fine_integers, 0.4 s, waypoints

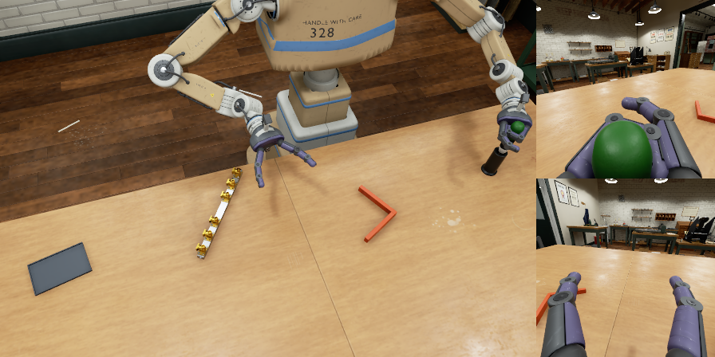R 500 -300 196, 98 17 -8, 17 -98 0, 126, tips 0 -75 146, 0 74 147. L 593 330 182, 86 -51 1, -51 -86 -1, 0, tips 0 2 139, 0 17 61. Base. Camera 1154 -553 1131, -56 17 -81, 29 96 1
49953,-30050,19554,-22206,-1967,-20448,12610,0,-7458,14621,0,7404,14651,59278,32971,18243,19016,-5317,19325,0,0,241,13943,0,1737,6127,0,0,0

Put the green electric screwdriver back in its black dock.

49943,-30057,19542,-22202,-1954,-20439,12610,0,-7454,14623,0,7385,14644,59274,32911,17897,19024,-5318,19303,0,0,-313,13810,-400,-1157,2184,1,10,0
